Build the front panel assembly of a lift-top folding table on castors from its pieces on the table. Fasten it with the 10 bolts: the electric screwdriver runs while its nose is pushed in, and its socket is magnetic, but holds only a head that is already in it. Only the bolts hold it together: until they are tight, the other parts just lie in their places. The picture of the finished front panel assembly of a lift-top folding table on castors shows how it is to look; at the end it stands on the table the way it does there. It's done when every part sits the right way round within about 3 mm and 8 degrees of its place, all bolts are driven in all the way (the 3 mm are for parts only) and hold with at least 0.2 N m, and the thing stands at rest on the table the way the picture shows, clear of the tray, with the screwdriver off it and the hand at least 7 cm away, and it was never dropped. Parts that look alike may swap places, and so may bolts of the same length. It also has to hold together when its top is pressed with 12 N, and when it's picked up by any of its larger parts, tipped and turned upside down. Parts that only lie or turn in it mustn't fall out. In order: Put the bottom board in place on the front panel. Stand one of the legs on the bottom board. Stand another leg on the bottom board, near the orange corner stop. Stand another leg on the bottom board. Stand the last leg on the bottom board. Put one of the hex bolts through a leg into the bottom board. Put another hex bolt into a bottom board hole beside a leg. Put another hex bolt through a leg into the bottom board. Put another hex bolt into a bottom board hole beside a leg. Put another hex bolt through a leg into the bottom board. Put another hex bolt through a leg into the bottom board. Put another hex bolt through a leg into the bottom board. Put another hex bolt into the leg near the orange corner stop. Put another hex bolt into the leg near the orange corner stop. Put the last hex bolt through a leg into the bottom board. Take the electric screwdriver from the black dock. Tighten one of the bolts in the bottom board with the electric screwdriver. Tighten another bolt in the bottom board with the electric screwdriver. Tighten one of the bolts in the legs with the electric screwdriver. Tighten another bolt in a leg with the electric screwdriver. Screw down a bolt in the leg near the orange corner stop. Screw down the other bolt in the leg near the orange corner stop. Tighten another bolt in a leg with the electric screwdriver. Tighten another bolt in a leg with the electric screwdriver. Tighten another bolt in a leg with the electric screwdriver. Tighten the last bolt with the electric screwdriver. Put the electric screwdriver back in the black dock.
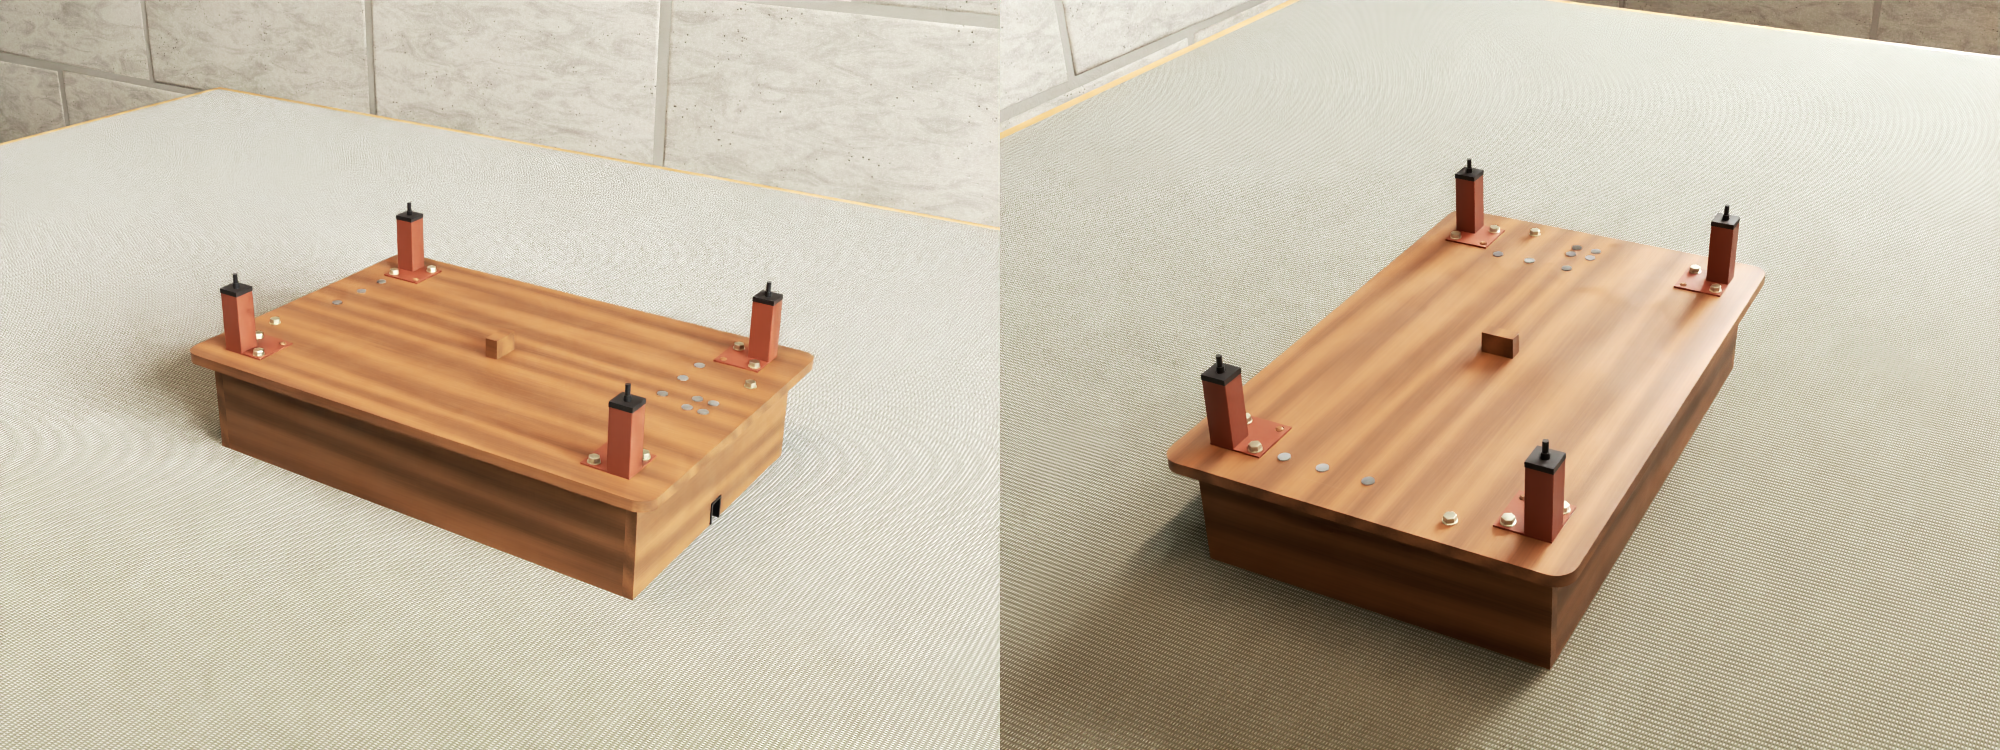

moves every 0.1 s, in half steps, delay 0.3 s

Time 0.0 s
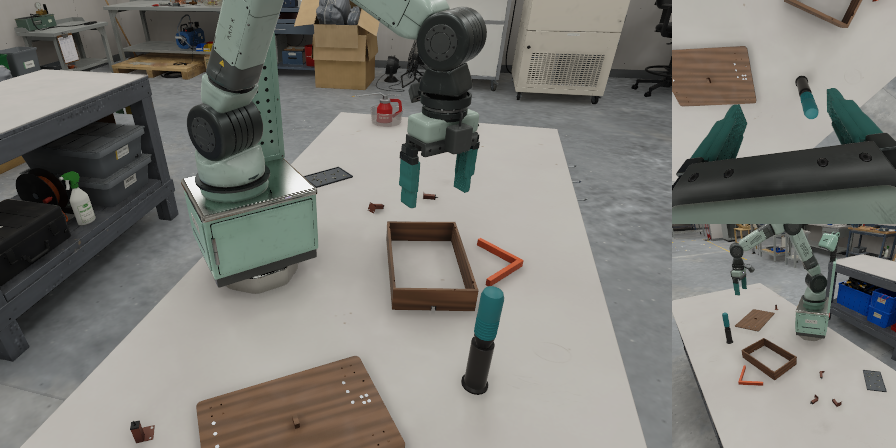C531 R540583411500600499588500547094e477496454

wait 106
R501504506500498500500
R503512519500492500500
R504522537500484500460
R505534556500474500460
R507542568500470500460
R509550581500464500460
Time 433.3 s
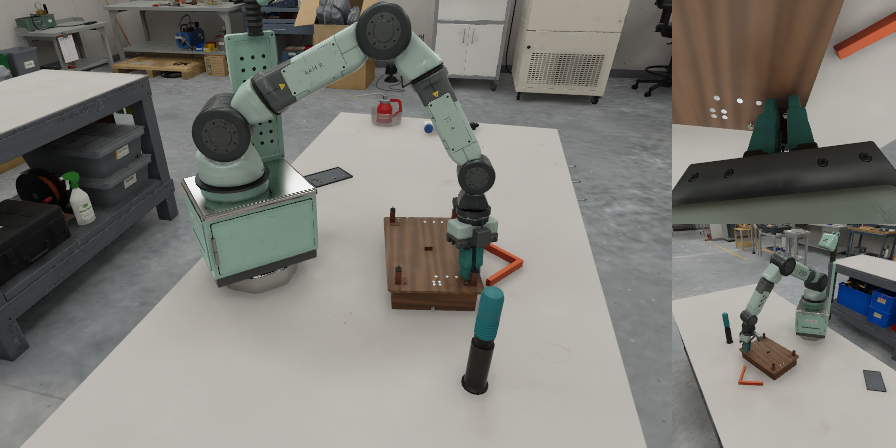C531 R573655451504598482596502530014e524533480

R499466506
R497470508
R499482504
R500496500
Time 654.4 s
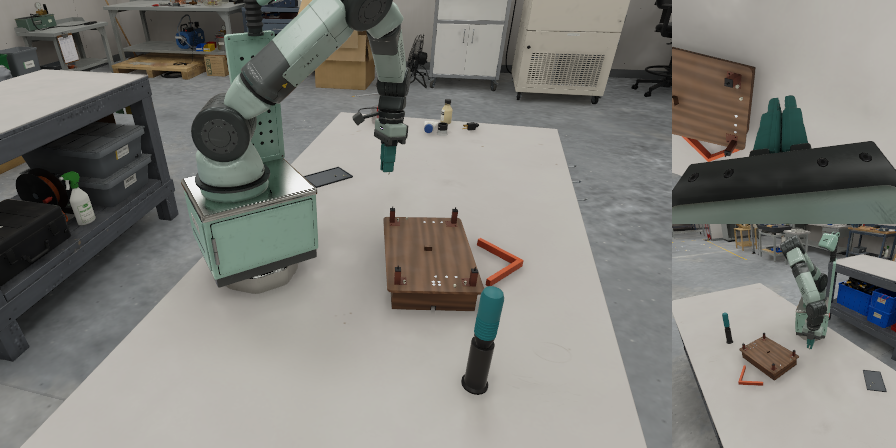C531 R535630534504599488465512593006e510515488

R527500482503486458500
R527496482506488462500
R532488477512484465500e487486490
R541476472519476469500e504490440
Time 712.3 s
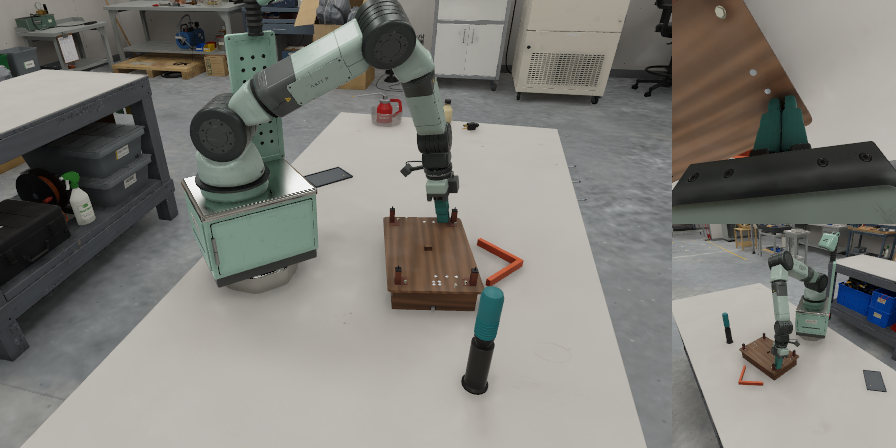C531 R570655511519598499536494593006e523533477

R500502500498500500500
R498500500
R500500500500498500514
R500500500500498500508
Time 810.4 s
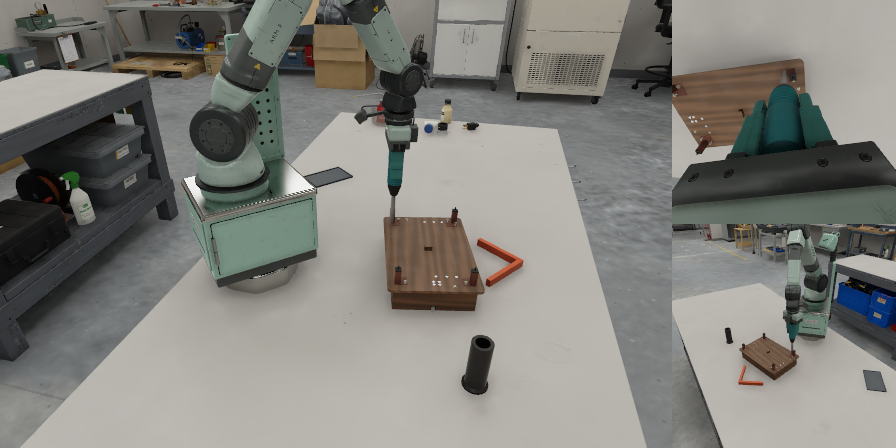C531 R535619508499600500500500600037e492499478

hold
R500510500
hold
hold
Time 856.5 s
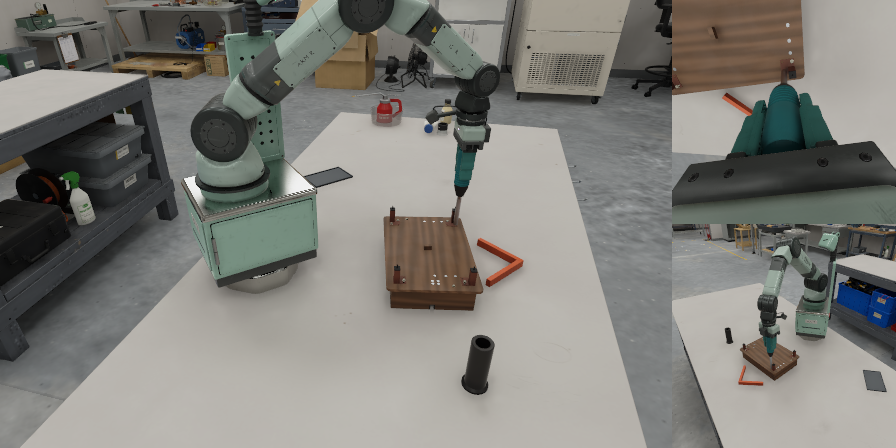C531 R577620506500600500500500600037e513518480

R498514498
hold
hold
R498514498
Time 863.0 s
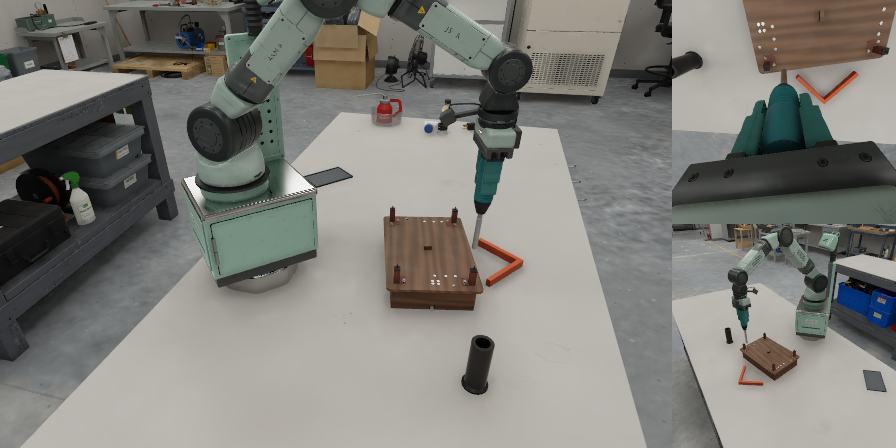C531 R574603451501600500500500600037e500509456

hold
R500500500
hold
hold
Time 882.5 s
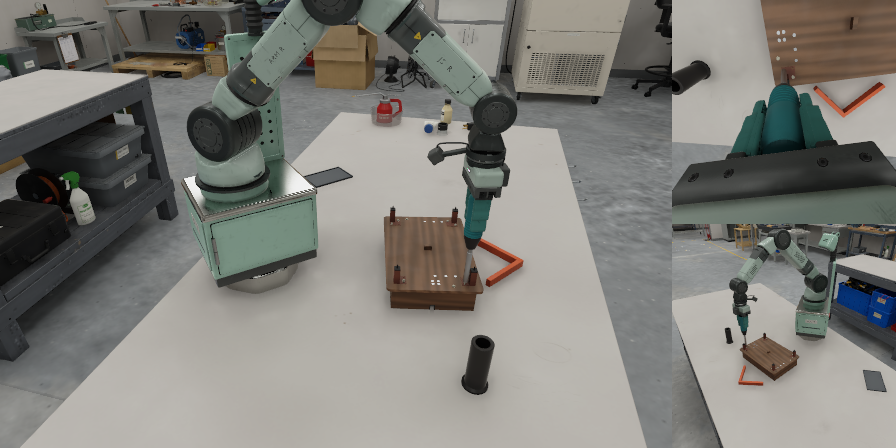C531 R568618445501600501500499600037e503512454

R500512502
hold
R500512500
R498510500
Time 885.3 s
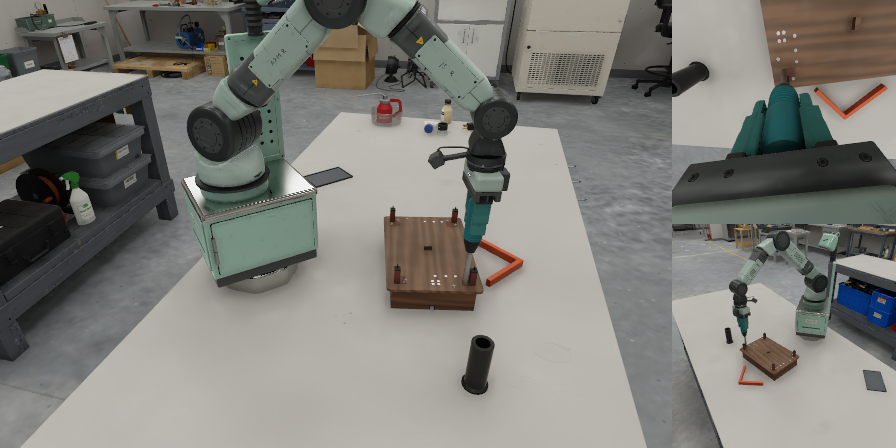C531 R569620445500600501500499600037e504513454

hold
R500514500
hold
hold
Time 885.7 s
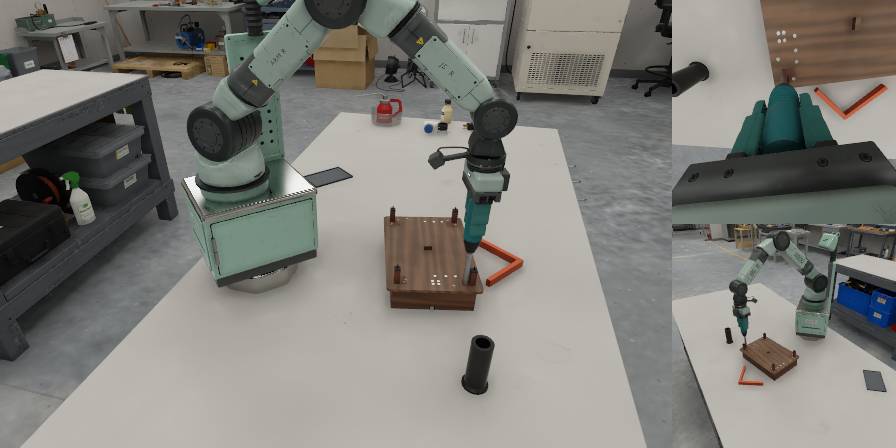C531 R569620445500600501500499600037e504513454

R498512500
hold
R500512500
hold
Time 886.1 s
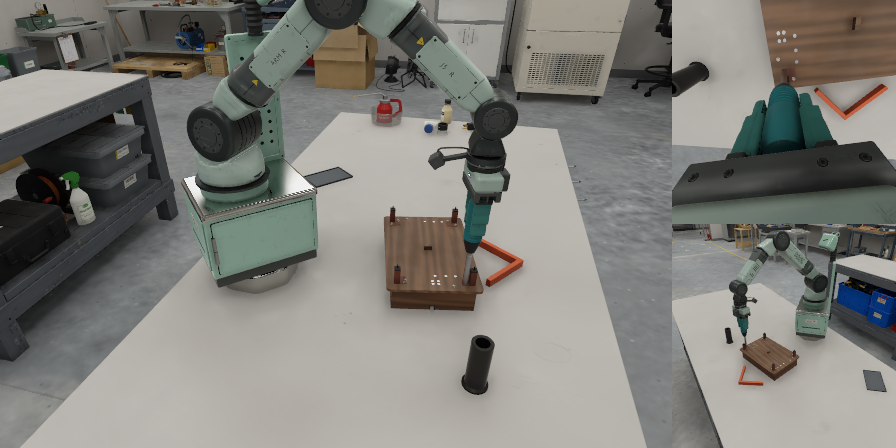C531 R569620445500600501500499600037e504513454

R500512500
R498514500
hold
hold
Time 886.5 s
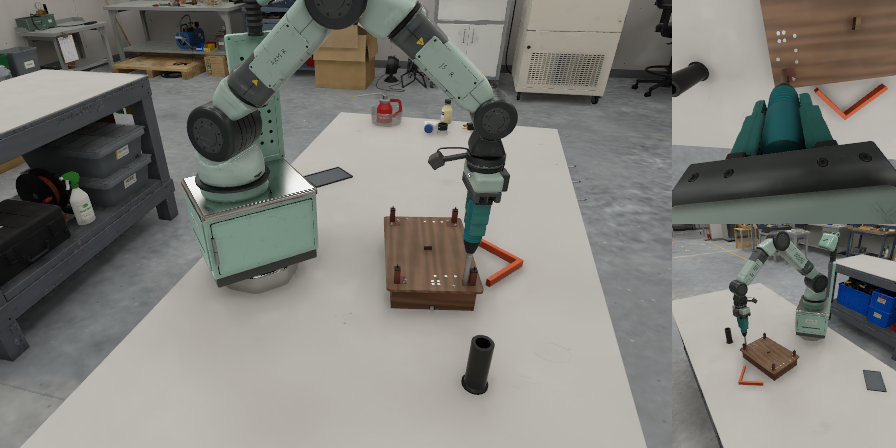C531 R569620445501600501500499600037e504513454

R500512500
hold
hold
hold
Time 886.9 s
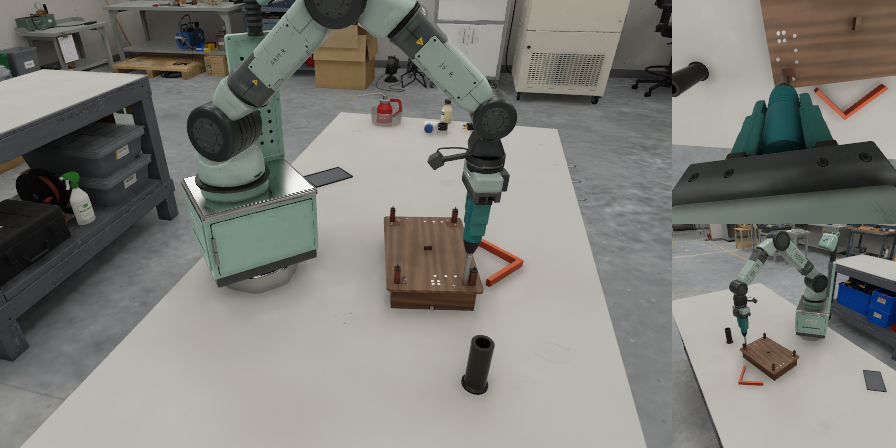C531 R568620445501600501500499600037e504513454

hold
hold
Re501504492
hold
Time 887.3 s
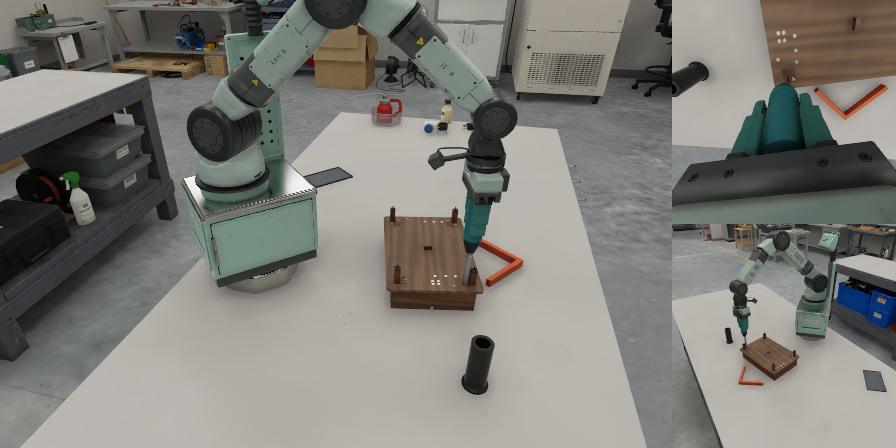C531 R569620445501600501500499600037e504513454

hold
R500508502498498500500
R499500504496498499500
R498496514488500500500
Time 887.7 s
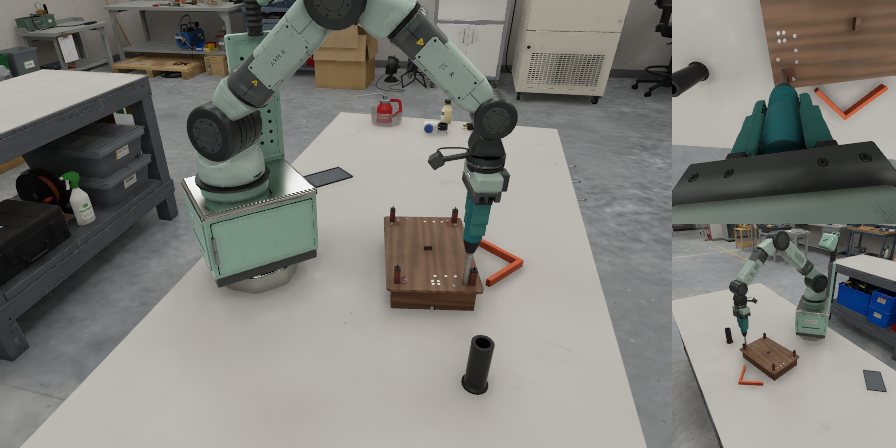C531 R569620445501600501500499600037e504513453

R498500526480500501500
R498506536471500501500
R498510540469500501500
R498510540467500501500
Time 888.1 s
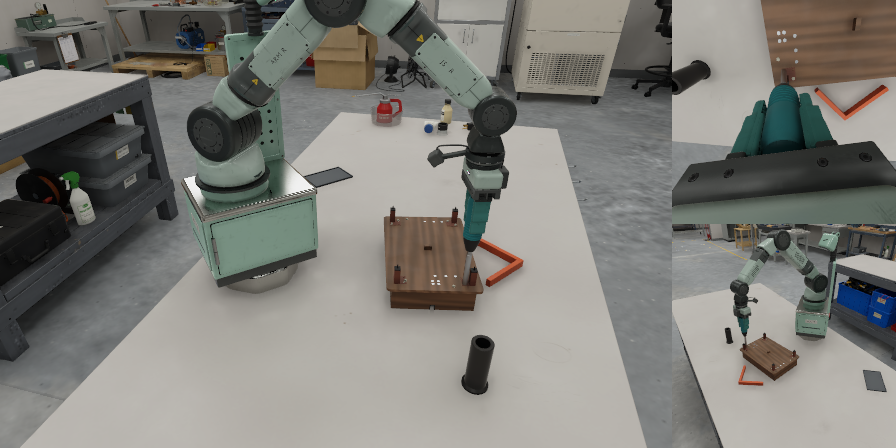C531 R569619447501600494500506600037e504511460

R498512538469500501500
R499510530478500500500
R499508518486500500500
R500502510494500501500
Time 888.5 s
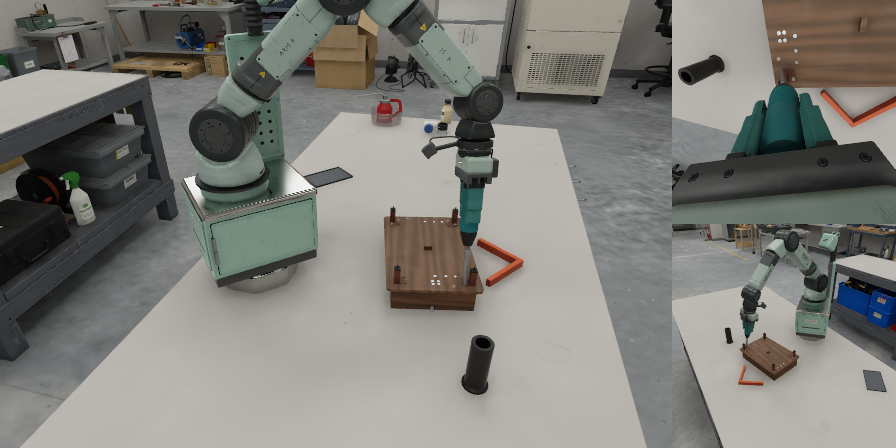C531 R568621456501595469500531595037e507511478

R501496504
R500488500
R499480496504500501500
R501482496
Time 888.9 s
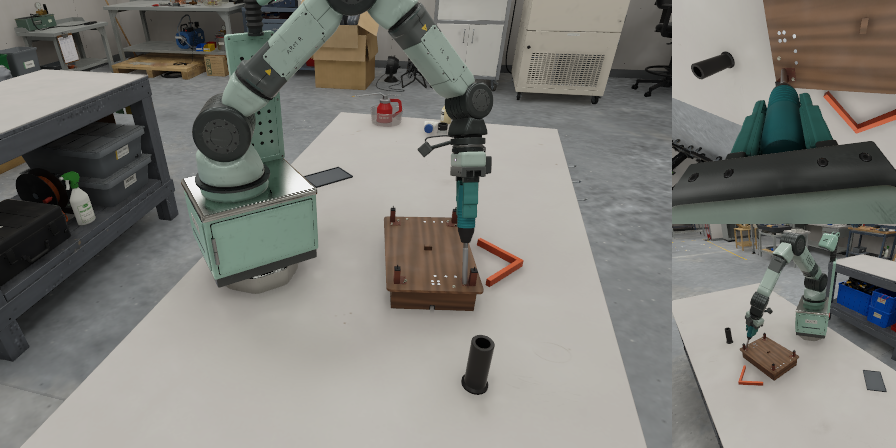C531 R569622460501591460499540591037e508513483

hold
hold
hold
hold
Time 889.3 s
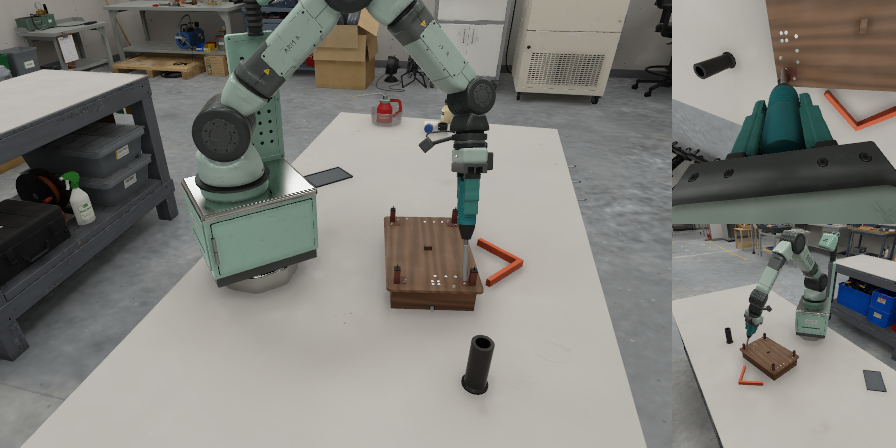C531 R568619459500592462499538592037e507511481

R500498500
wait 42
R500496500
R499484494504500499500
R498466486512500500500
R496446475520500501500
R487434466526500500500
R455450468526500500500
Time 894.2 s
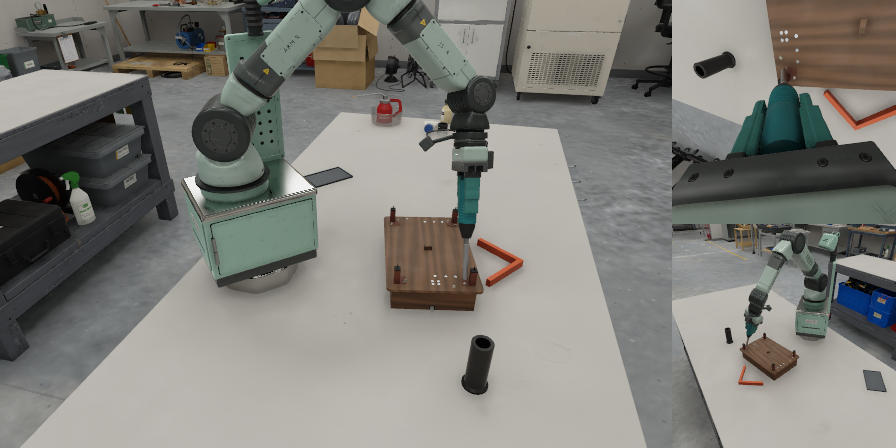C531 R568617458501593464499536593037e505509478

R419476477524500500500
R408492483520500499500
R413496484516502499500
R423498485514502500500
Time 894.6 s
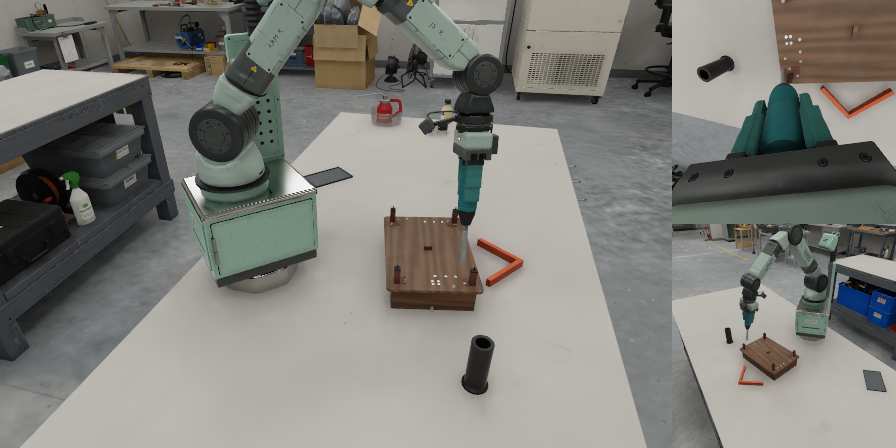C531 R563606452500598480499520598037e496503469

R435498487512500500500
R455498493508500501500
R470498495506500501500
R484498497
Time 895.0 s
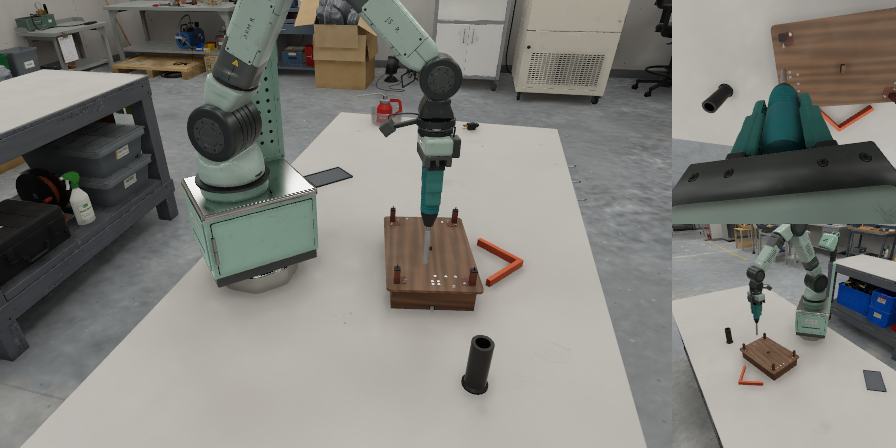C531 R543606448501600495500505600037e480494464

R492498497
hold
R498498500
hold
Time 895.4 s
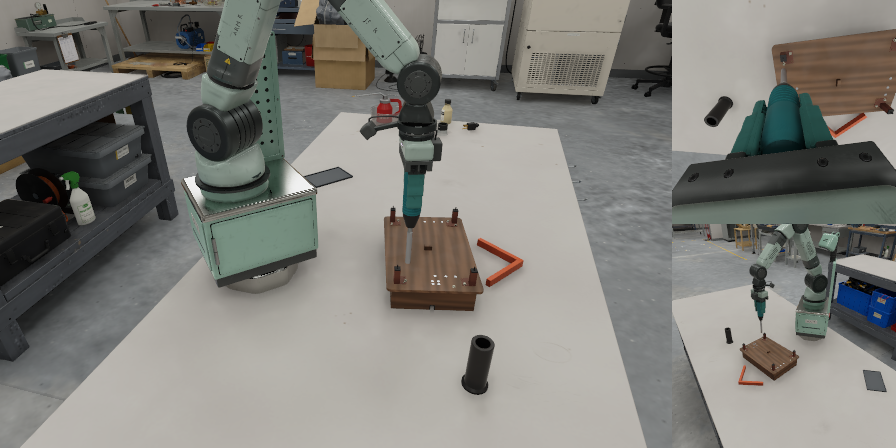C531 R537606447501600499500501600037e477493463

R500496500502500500500
hold
R500498500
hold
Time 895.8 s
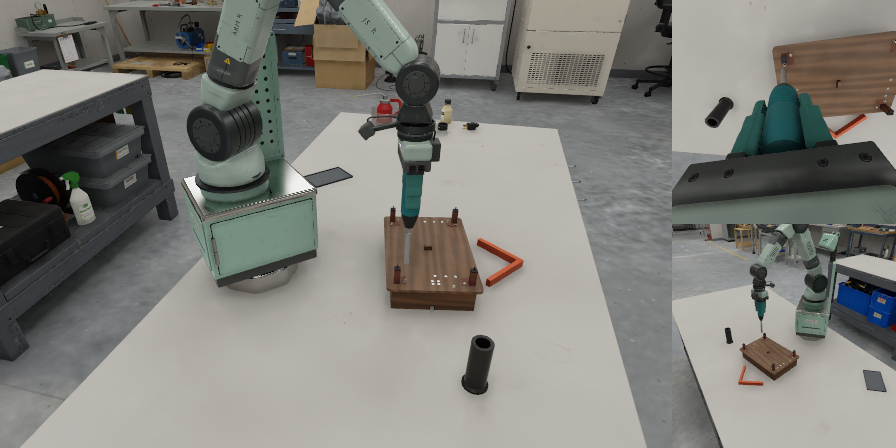C531 R536606447501600499500501600037e477493463

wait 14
R493498507
R483498516
R483498519
R485498516
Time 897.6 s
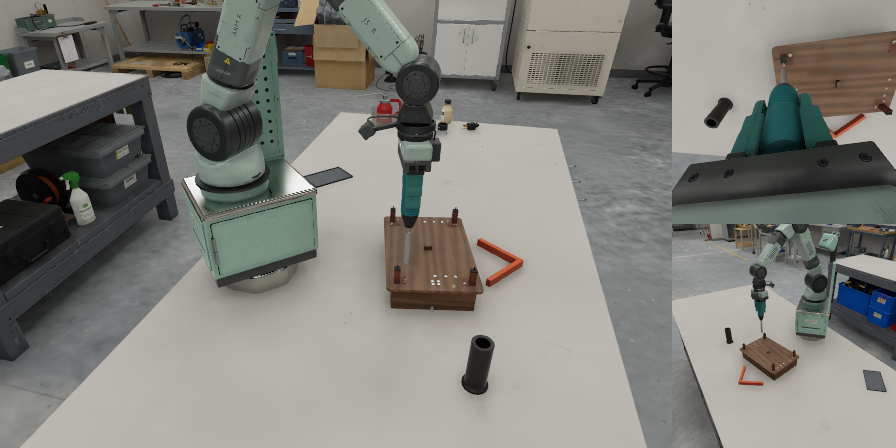C531 R536606447501600499500501600037e476493463

R490498511
R495498505
hold
R500496502
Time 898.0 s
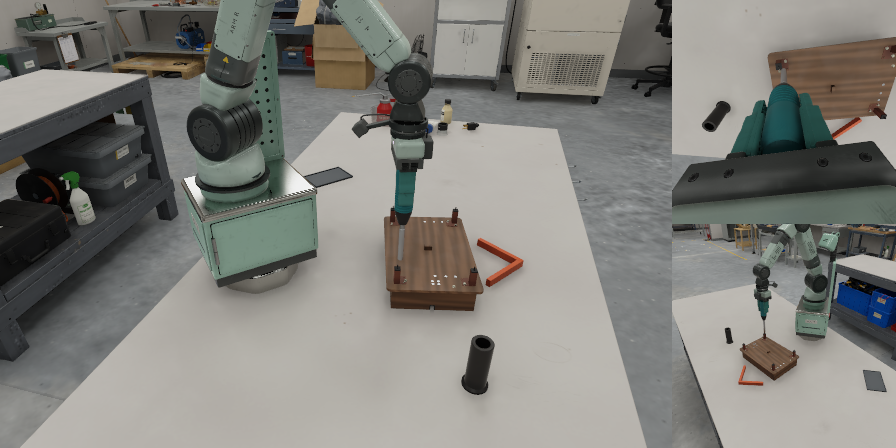C531 R533606451501600499500501600037e474492465

hold
hold
hold
hold
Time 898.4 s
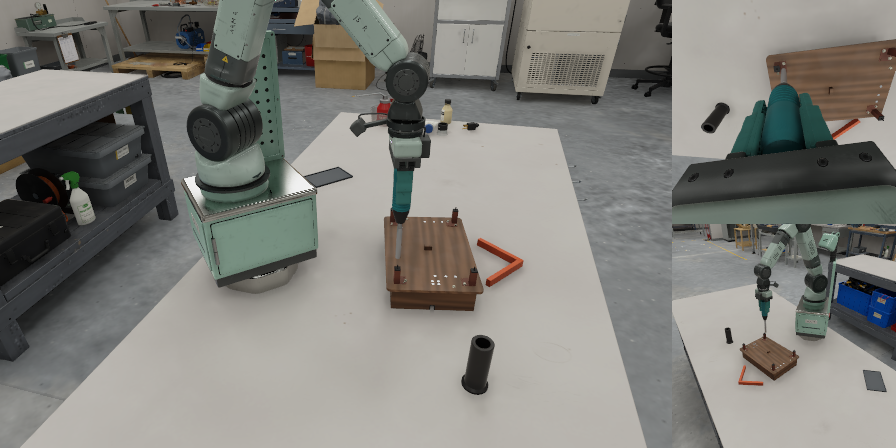C531 R533606452501600499500501600037e474492465

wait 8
R498502500
R496516499
R494532497500500498500
R494538499
R496536499
R498524500502500500500
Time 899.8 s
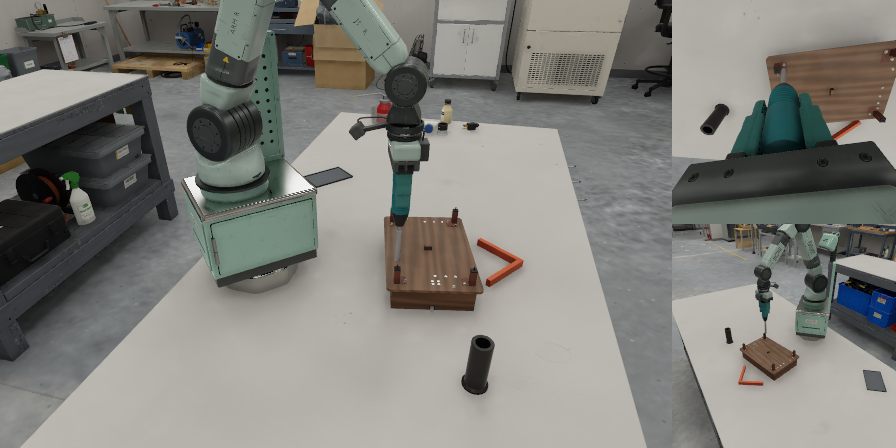C531 R532609451502600499500501600037e476492464

R498514500
R500506500
R502504500
hold
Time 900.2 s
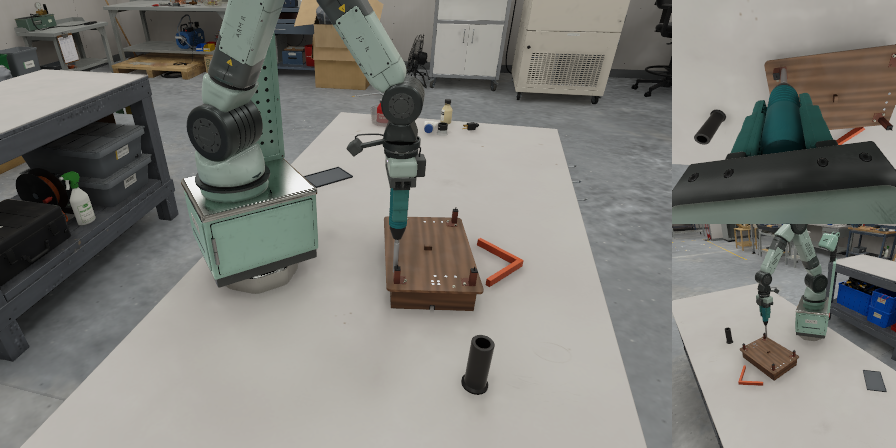C531 R531616451502600500500500600037e479494462

R500500500
hold
hold
hold
hold
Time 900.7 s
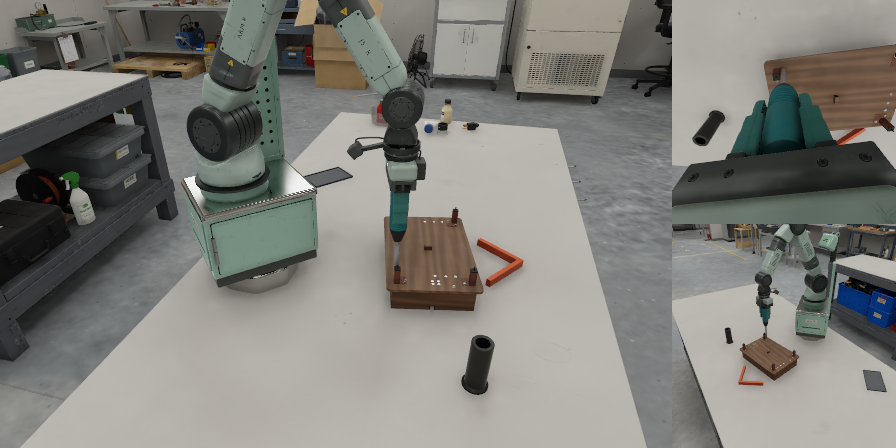C531 R531617451502600500500500600037e480495462

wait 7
R500504500
R500510500
R500510502
R500510500
R500510500
hold
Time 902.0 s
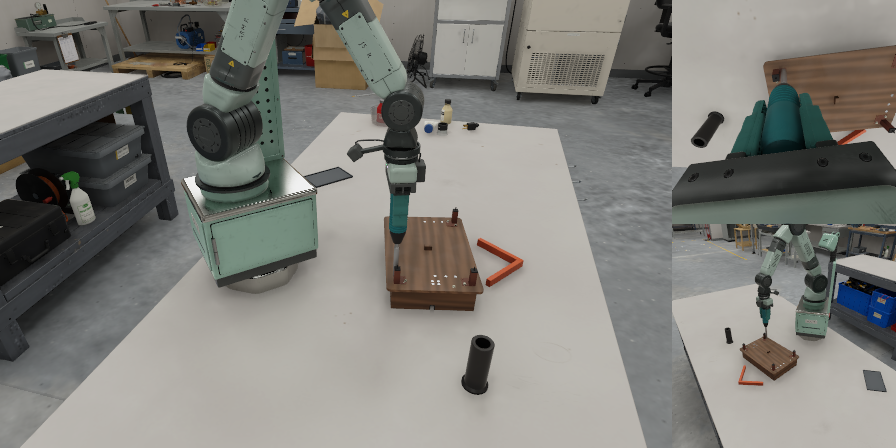C531 R531618451502600500500500600037e481495461

R500508500
hold
R500508500
R500510500
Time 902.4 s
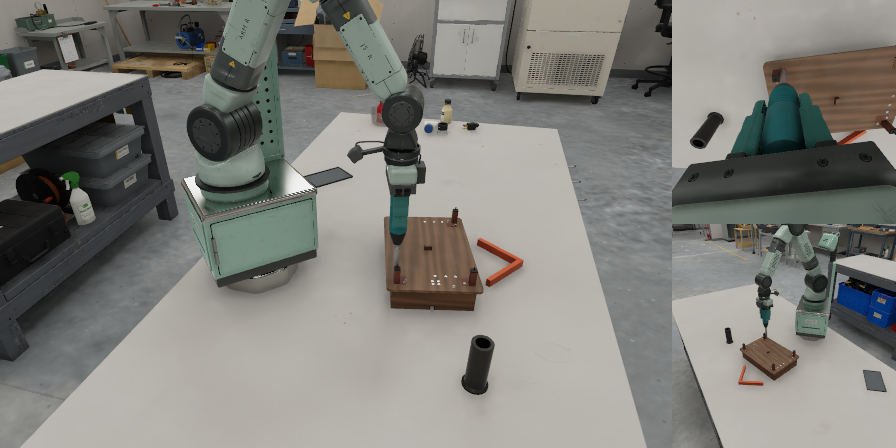C531 R531619451502600501499499600037e482496461

hold
R498510500
hold
hold
